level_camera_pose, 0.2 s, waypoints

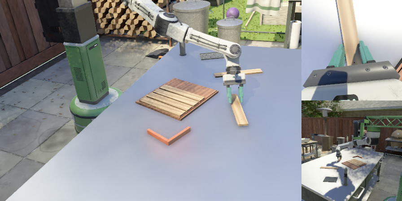R 315 769 1266, -2 87 -50, -100 0 4, 41. Base. Camera 1559, -5 50 87, 99 10 0
R579692567498587450400500504041 B500500500

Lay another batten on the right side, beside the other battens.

R576687569500587450400500501035
